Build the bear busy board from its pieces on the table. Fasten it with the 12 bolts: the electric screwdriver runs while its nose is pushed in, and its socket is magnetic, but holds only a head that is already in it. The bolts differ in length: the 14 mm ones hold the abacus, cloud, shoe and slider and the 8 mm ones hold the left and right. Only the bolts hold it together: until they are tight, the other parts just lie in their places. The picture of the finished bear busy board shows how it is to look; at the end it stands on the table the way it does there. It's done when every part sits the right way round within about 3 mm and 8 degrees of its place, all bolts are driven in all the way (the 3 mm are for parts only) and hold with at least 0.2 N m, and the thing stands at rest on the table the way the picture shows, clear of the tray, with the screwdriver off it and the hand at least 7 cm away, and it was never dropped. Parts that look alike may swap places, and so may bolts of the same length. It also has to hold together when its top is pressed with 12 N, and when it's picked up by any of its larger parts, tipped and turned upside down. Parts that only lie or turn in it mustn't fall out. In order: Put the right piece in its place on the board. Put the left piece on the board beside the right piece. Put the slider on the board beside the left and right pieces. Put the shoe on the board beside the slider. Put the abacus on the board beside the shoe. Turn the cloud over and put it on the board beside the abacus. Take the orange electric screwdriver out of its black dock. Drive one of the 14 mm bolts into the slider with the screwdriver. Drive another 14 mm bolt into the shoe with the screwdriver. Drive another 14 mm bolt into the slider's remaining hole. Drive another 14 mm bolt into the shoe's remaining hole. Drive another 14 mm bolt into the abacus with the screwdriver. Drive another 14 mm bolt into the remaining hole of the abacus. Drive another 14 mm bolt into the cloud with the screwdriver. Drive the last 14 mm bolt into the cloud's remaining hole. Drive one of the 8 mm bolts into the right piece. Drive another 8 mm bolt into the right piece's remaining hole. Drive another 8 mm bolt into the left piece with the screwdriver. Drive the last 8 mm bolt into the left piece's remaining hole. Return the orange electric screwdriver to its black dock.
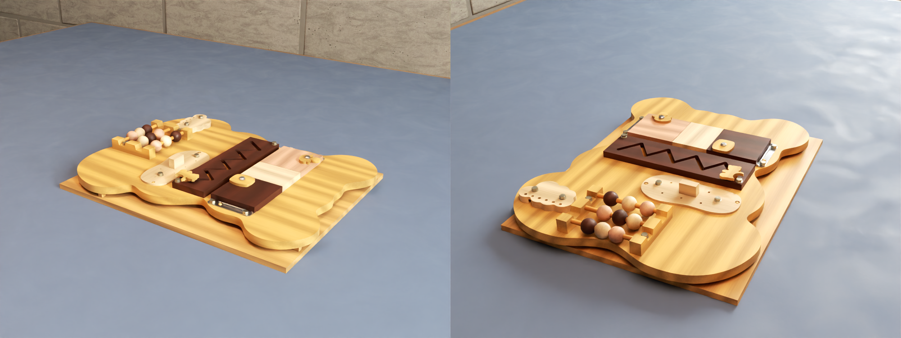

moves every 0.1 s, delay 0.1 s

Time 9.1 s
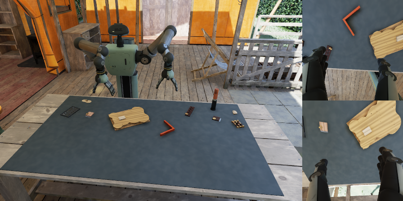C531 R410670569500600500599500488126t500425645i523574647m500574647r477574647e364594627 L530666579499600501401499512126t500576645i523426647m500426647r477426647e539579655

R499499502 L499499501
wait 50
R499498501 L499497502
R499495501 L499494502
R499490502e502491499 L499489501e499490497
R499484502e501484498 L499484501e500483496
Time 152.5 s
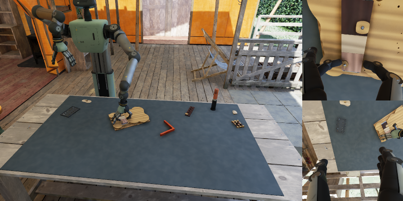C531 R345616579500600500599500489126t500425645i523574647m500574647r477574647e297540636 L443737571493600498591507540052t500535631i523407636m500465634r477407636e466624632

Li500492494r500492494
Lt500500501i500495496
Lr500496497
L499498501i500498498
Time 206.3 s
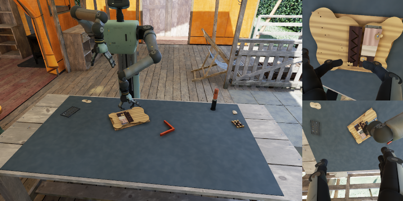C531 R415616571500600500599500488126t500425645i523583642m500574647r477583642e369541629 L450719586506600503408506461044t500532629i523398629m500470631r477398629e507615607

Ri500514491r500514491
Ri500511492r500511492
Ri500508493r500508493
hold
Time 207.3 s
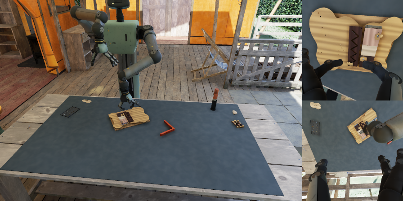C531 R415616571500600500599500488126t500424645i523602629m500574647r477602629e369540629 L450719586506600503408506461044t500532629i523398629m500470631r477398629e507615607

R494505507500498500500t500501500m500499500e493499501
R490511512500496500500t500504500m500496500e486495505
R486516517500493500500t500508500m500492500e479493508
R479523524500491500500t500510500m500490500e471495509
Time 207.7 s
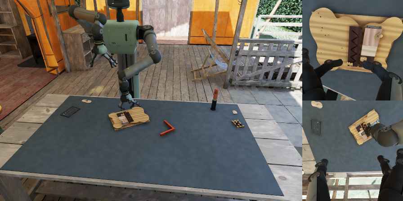C531 R412621575499600500600501495124t500428645i523602629m500569647r477602629e362538631 L450720586506600503408506461044t500532629i523398629m500470631r477398629e507614607

R474528529500489499500t500511500m500489500
R473532530500488499500t500509500m500489500
R475535530500487499500t500508499m500489499e467511504
R476535530501487500500t500506499m500489499e469515504
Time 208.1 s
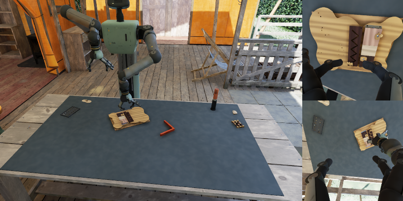C531 R401635587500600500599500513099t500439646i523602629m500556647r477602629e346541635 L450719586506600503408506461044t500532629i523398629m500470631r477398629e507614607

R476535531501488500500t500506500m500489500
R476534530500488500500t500507500m500489498
R476531528500487500500t500508500m500489493
R476532530500487500500t500509500m500488488
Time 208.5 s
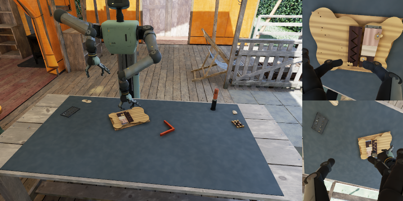C531 R390651600500600501595500532079t500446645i523602629m500542644r477602629e333548637 L450719586506600503408506461044t500532629i523398629m500470631r477398629e507615607

R476532530500488500500t500509499m500489486
R476532530500488500500t500509496m500490490
R477533530500487500500t500509493m500490495
R478533529501487500500t500509490m500490499e475526508
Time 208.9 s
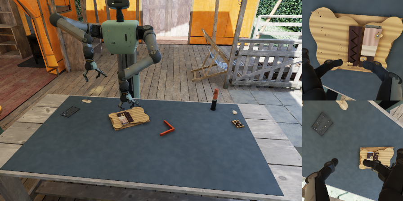C531 R379665613500600501587500550055t500456643i523602629m500529631r477602629e321556641 L450719586506600503408506461044t500532629i523398629m500470631r477398629e507615607

R477532528501488500500t500509487m500489499e472534510
R476532530500488500500t500510489m500495500e468542515
R475533532500487500500t500509493m500495500
R473534532500487500500t500508497m500496500e471538525
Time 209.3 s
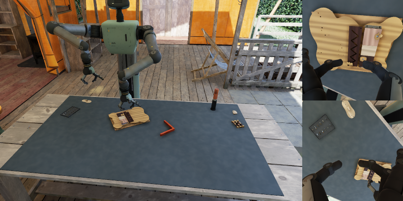C531 R369680626500600502575499566034t500469629i523602629m500520631r477602629e309572648 L450719586506600503408506461044t500532629i523398629m500470631r477398629e507615607

R473534531500488500500t500507500m500497500e471541532
R473534531500488500500t500506501e474538535 Le497499500
R476533528499488500500t500506501
R477533529499488500500t500505500e483526535
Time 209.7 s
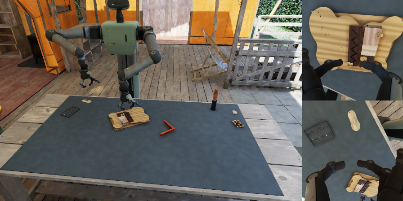C531 R357695639501600501562498579024t500475629i523602629m500517631r477602629e297588663 L450719586506600503408506461044t500532629i523398629m500470631r477398629e507614607

R478534531500487500500t500505500
R478532530500487500500t500502500e487522539
R477533527500488500500t500502499i500499501m500495498r500499501
R478530524500490500500t500505497i500497503m500490495r500497503
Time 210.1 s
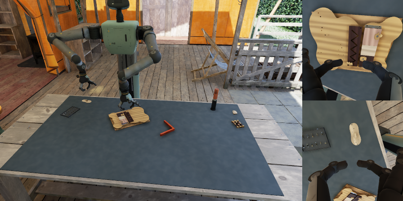C531 R347711652501600502545498589020t500479629i523602629m500517630r477602629e291597680 L450719586506600503408506461044t500532629i523398629m500470631r477398629e507614607

R483524520499491500500t500508496i500494505m500486493r500494505e495508526
R488516514499494500500t500501500i500501499m500503501r500501499
R493511510500496500500m500508504
R497505504i500504497r500504497
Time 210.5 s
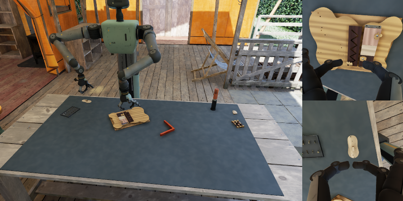C531 R340720658500600502536498593012t500483628i523601630m500512628r477601631e290600687 L450719586506600503408507461044t500532629i523398629m500470631r477398629e507614607

hold
hold
hold
hold
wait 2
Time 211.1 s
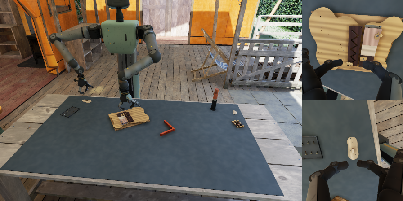C531 R340720659500600502536498593019t500481629i523603629m500517631r477603629e290600688 L450719586506600503408507461044t500532629i523398629m500470631r477398629e507614607

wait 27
R501503501
R502508501
R502517501
R503525500
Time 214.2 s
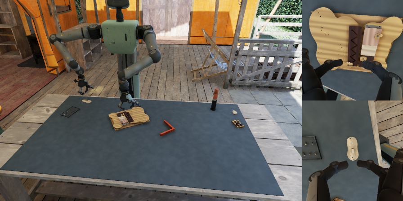C531 R340724659500600502536498593019t500481629i523603629m500517631r477603629e291602686 L450719586506600503408507461044t500532629i523398629m500470631r477398629e507614607

R503527501
R503525501e506517490
R502520501
R501515501
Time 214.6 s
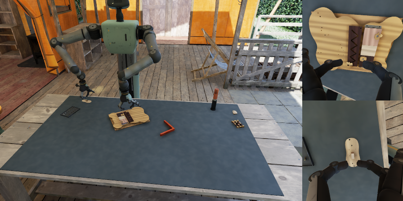C531 R341736659500600502536498593019t500481629i523603629m500517631r477603629e293608681 L450720586506600503408507461044t500532629i523398629m500470631r477398629e507614607

R501510501
R501506502
hold
hold
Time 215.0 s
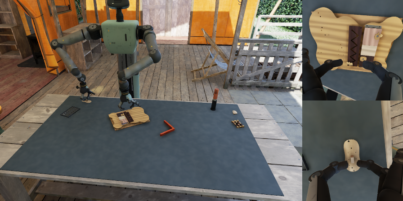C531 R341739659500600502536498593019t500481629i523603629m500517631r477603629e294610680 L450719586506600503408507461044t500532629i523398629m500470631r477398629e507614607

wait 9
R501501501
R501503501
R500504501
R500505500
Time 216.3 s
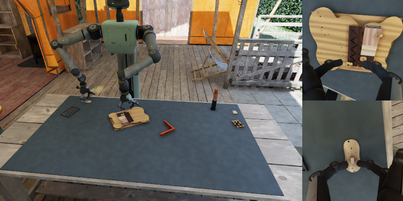C531 R341740659500600502536498593019t500481629i523603629m500517631r477603629e294611679 L450719586506600503408507461044t500532629i523398629m500470631r477398629e507614607

R501505500
R501504501499500501500
R501502501
hold
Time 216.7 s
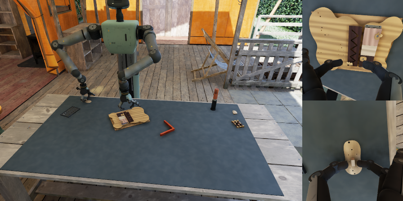C531 R341742659500600501536499593019t500481629i523603629m500517631r477603629e295612678 L450719586506600503408507461044t500532629i523398629m500470631r477398629e507614607

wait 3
Rt500501500m500499500
Rt500505500m500496500
Rm500495500
Rm500495500
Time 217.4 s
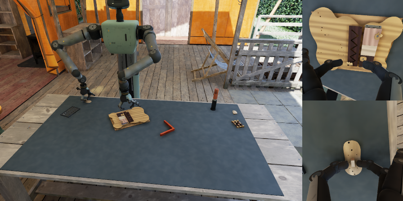C531 R341742659500600501536499593013t500484629i523603629m500514631r477603629e295612678 L450719586506600503408507461044t500532629i523398629m500470631r477398629e507614607

Rt500504500m500495500
Rm500495500
Rt500503500m500495500
Rt500504500m500495500
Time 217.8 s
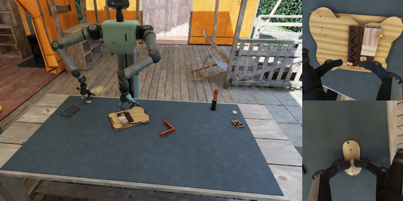C531 R341742659500600501536499593004t500487629i523603629m500509631r477603629e295612678 L450719586506600503408507461044t500532629i523398629m500470631r477398629e507614607

Rt500501499m500497498
Rt500503497i500497502m500493495r500497502
Rt500506495i500494505m500488491r500494505
Ri500493505r500493505
Rt500507496i500494505m500488493r500494505
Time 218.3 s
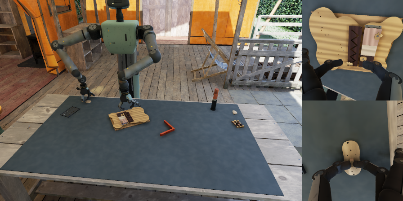C531 R341742659500600501536499593003t500488628i523598633m500508630r477598633e295612678 L450719586506600503408507461044t500532629i523398629m500470631r477398629e507614607

Ri500494505r500494505
Ri500493505r500493505
hold
Ri500494504r500494504
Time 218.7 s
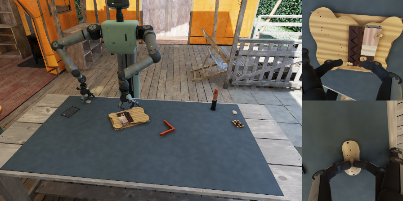C531 R341742659500600501536499593003t500488628i523590639m500508630r477590639e295612678 L450719586506600503408507461044t500532629i523398629m500470631r477398629e507614607

Ri500493504r500493504
Ri500493504r500493504
Ri500495503r500495503
Ri500495503r500495503
Rr500495503
Ri500496502r500496502
R500499499
R500498499
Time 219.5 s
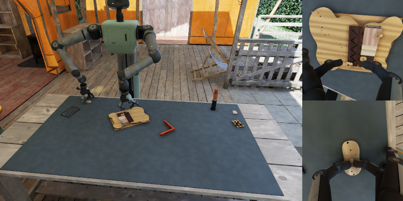C531 R341742659500600502536498593002t500488628i523585642m500508630r477586642e295612678 L450719586506600503408507461044t500532629i523398629m500470631r477398629e507614607

Ri500496502r500496502
R501498501i500496502r500496502
R501497501r500496502
R501495501r500496502
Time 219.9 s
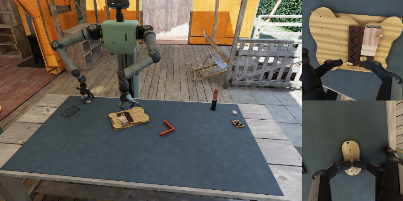C531 R341741659500600501536499593002t500488628i523582643m500508630r477582643e294612679 L450719586506600503408507461044t500532629i523398629m500470631r477398629e507614607

R501491502i500497501r500497501
R501487502
R501484501r500498501
R501482501i500499500
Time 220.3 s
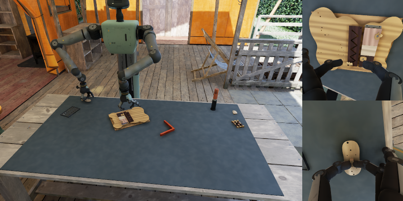C531 R341737659500600501536499593002t500488628i523579645m500508630r477579645e293609681 L450719586506600503408507461044t500532629i523398629m500470631r477398629e507614607

R501483501
R501486501
R501490501
R502494501
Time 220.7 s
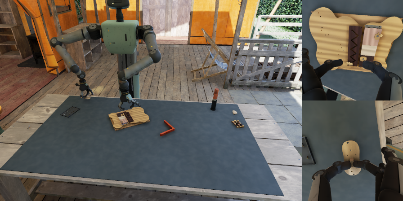C531 R341731659500600501536499593002t500488628i523578645m500508630r477578645e292606684 L450719586506600503408507461044t500532629i523398629m500470631r477398629e507614607

R501497500
R501498500
hold
hold
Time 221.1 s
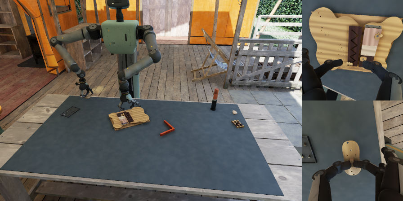C531 R341730659500600501536499593002t500488628i523578645m500508630r477578645e292606684 L450719586506600503408507461044t500532629i523398629m500470631r477398629e507614607

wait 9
B500505500
B500515500
B500527499
B500539499
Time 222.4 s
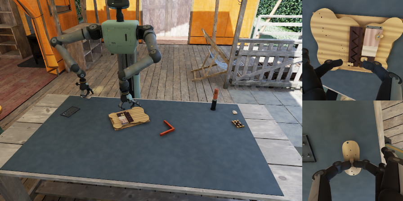C531 R345730658500600501536499593002t500488628i523578645m500508630r477578645e298606683 L453719586506600503408507461044t500532629i523398629m500470631r477398629e513614606

B500549499
B500556499
B500561499
B500562498
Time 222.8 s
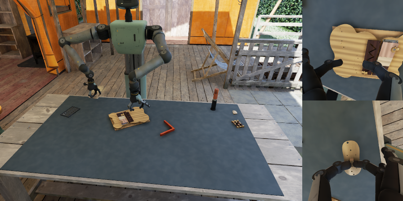C531 R368729656500600501536499593002t500488628i523578645m500508630r477578645e322606681 L477720583506600503408506461044t500532629i523398629m500470631r477398629e537614603

L499499501 B501562498
B501559499
B500555499
B500546499
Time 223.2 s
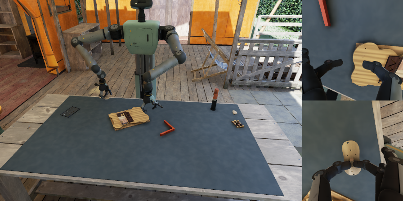C531 R394730653500600501537499593002t500488628i523578645m500508630r477578645e347606679 L502719579506600503408506462044t500532629i523398629m500470631r477398629e562614599

B500537499
B500526499
B500514500
hold
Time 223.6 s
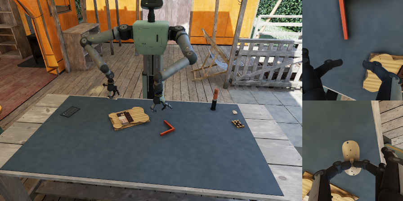C531 R409729651499600501537499593002t500488628i523578645m500508630r477578645e360606677 L517720577505600503408506462044t500532629i523398629m500470631r477398629e574614597

hold
hold
hold
hold
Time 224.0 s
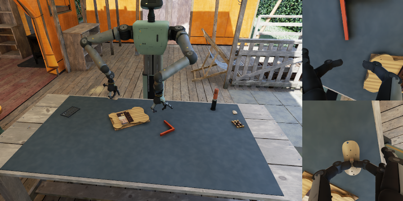C531 R408730651500600501537499593002t500488628i523578645m500508630r477578645e359606677 L516719578506600503408507462044t500532629i523398629m500470631r477398629e574614597

hold
hold
hold
hold
